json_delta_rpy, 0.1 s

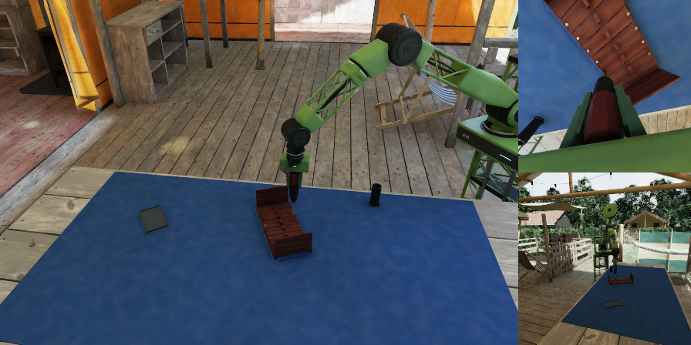R 1029 -108 162, 0 0 -100, 83 -56 0, 34. Base. Camera 1643 1026 1097, -32 -77 -56, -92 40 -3

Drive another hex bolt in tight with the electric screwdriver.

{"arm": {"grip": 0.01}}
